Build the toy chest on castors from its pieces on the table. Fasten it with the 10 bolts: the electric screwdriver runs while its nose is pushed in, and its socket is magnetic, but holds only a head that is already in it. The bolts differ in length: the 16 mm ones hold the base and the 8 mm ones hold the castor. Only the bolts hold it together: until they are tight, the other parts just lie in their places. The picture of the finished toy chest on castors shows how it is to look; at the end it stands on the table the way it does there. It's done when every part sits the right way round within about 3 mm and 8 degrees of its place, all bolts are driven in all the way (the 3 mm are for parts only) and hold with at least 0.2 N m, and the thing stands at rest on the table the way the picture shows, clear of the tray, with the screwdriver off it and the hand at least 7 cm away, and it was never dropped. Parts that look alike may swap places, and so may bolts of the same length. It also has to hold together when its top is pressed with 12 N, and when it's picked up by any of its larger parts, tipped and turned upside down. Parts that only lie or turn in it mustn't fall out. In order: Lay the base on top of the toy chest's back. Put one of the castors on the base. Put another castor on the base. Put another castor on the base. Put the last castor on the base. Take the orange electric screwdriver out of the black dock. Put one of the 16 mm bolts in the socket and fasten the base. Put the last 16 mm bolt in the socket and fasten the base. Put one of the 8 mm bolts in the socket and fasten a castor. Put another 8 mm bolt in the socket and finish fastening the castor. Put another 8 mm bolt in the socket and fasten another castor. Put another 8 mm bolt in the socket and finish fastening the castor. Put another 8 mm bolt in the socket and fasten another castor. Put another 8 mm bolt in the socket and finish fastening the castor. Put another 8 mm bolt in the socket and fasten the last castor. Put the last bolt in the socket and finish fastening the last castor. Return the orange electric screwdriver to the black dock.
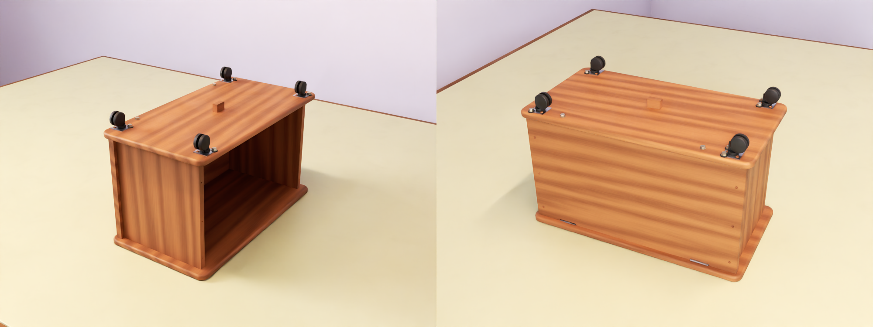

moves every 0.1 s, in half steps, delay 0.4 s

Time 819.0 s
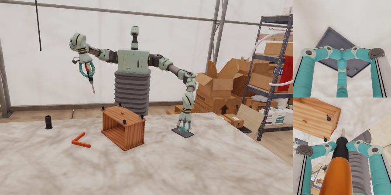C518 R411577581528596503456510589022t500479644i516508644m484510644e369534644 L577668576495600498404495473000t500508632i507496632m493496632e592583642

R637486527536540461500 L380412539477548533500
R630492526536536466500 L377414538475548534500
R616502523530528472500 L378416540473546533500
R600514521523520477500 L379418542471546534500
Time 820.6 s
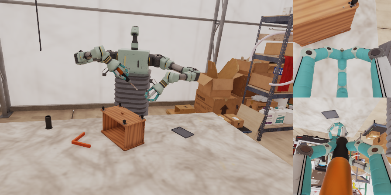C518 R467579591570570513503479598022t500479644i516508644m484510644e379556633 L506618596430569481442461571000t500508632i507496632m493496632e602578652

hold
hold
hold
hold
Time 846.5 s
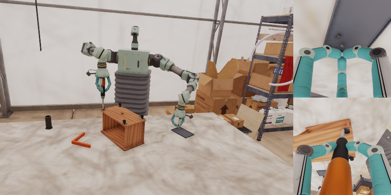C518 R434598565503600494502506600022t500479644i516508644m484510644e394538630 L571672598492600502503503400005t500510633i509495633m491494632e603588657

Rm533481473
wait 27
Rm533480472
Ri468481472
hold
hold
hold
hold
hold
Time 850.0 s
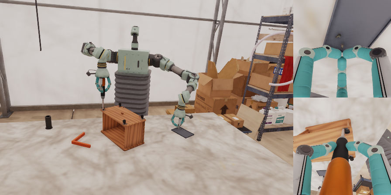C518 R434598565503600494502506600022t500479644i516508644m484510644e394538630 L571672598492600502503503400005t500510633i509495633m491494632e603588657

hold
R500490504i467482473m532480473 L499498503
R499476503 L499504503500496500500
R499462503 L498510501500494500500
R499452503 L498518501502492499500
R499454503 L498520501
R499466503 L498518501500496500500
R499480503
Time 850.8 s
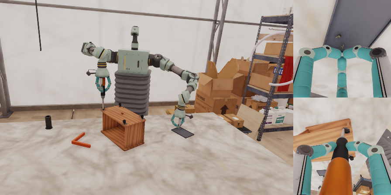C518 R434597565503600494502506600022t500479644i516508644m484510644e394538630 L571672597492600502503503400005t500510633i509495633m491494632e602588657

L498504501500498500500
hold
hold
hold
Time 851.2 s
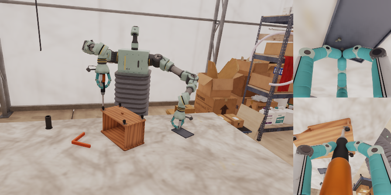C518 R434591565503600494501506600022t500479644i516508644m484510644e396534630 L571676597492600503507504400005t500510633i509495633m491494632e601590656

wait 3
Lm500501501
L499498503
hold
hold
L499498503
Lt500499500
hold
Lt500498500i498501500m501501500
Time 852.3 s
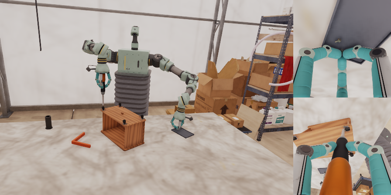C518 R434590565503600494501506600022t500479644i516508644m484510644e396534630 L571676597492600503507504400005t500510633i509495633m492495633e601590656

Lt500495500i496502500m504502500
Lt500495500i496502500
Lt500499499i499501499m501500500
Lt500497497i496503496m504502497
Lt500496496i494504495m505503496
L499496503
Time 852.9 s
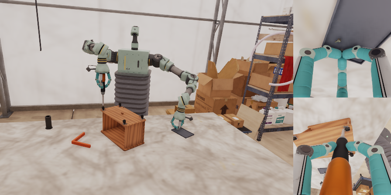C518 R434590565503600494502506600022t500479644i516508644m484510644e396534630 L571676597492600503507504400002t500509633i508495633m492496632e601590656

L497496503
hold
hold
L499498503
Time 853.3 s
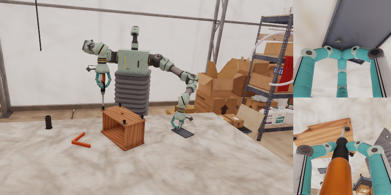C518 R434590565503600494501506600022t500479644i516508644m484510644e396534630 L571676597492600503507504400000t500507633i507496633m494496632e601590656

hold
L499500503
hold
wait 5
L499498503
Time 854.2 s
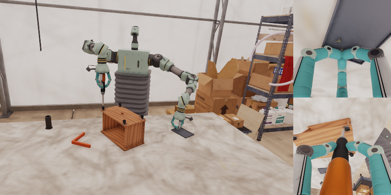C518 R434590565503600494502506600022t500479644i516508644m484510644e396534630 L571676597492600503507504400000t500507633i507496633m494496632e601590656

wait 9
R500492506499500498500
R505488511501500493500 L499494503
R515480520505500485500 L499488503
R529470533508502473500 L498478501
R544460549511504459500 L496464500498504501500
R559448562514506446500 L487448501496512506500
R568442574519506436500 L473434503493526509500
R574438578522506432500 L455426501489542515500
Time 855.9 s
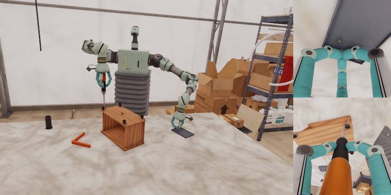C518 R435589566507600495502505600022t500479644i516508644m484510644e395534631 L571676597492600503507504400000t500507633i507496633m494496632e601590656

R576438579523504432500 L438422502485560521500
R574444573521504435500 L424422504480574526500
R571456566519504442500 L414422506475584528500
R566476555516504454500 L408422508468588528500
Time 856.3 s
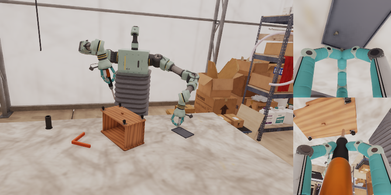C518 R445582575533594502505496600022t500479644i516508644m484510644e388536632 L569669597489599502500502400000t500507633i507496633m494496632e603587657

R560496544512502467500 L406422509464590528500
R552516532 L408422508461590527500
R542524524 L408422508457588527500
R531526517 L405422507454586526500
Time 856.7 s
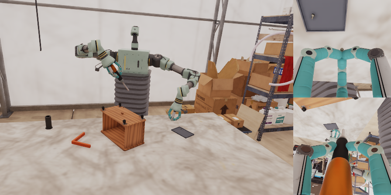C518 R457575586561578510504484599022t500479644i516508644m484510644e380544634 L558658597477597498464489407000t500507633i507496633m494496632e605583658

R522518510 L402424509449584523500
R512510508 L403424506446582522500
L403424506444582521500
L403424506441580520500
